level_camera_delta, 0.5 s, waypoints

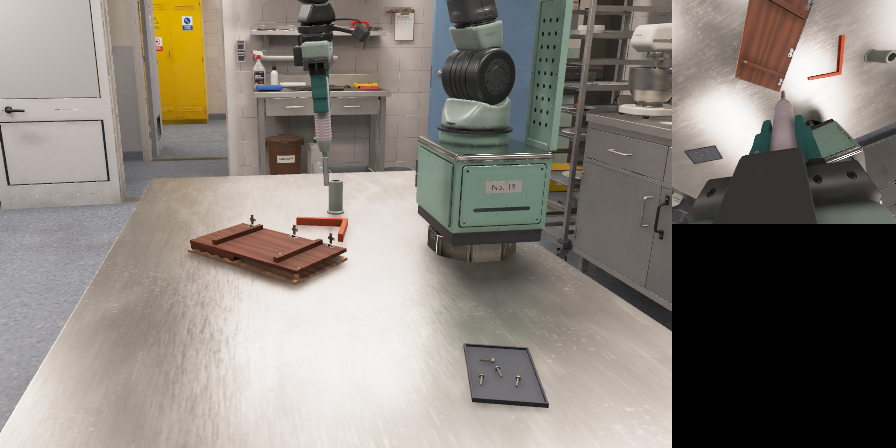R -27 114 1190, 7 99 9, 8 -10 99, 32. Camera 443, 0 29 96, 100 0 0

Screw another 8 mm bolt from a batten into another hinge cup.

R506590517490499507469
